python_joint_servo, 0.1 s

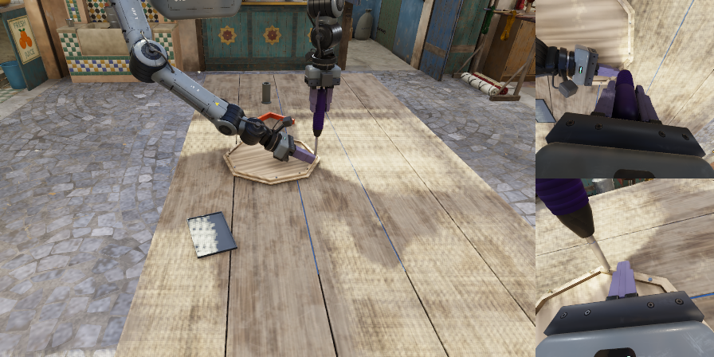R joints 48 1 -102 53 5 3 -120, 524 203 37, 38 81 -45, 91 -42 0, 0. L joints 103 36 -124 97 -63 7 135, 504 234 201, 0 0 -100, 25 97 0, 34. Torso joints 479. Base. Camera 1377 -333 595, -77 35 -54, 41 91 1
right.servo_j([0.845, 0.025, -1.778, 0.922, 0.089, 0.059, -2.098])
right.gripper.move(0.000)
left.servo_j([1.801, 0.622, -2.166, 1.697, -1.096, 0.126, 2.363])
left.gripper.move(0.034)
torso.move(0.479)
base.move(0.000, 0.000, 0.000)

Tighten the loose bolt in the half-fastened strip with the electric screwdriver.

right.servo_j([0.844, 0.026, -1.782, 0.920, 0.081, 0.054, -2.098])
left.servo_j([1.798, 0.624, -2.168, 1.702, -1.092, 0.116, 2.367])
left.gripper.move(0.001)
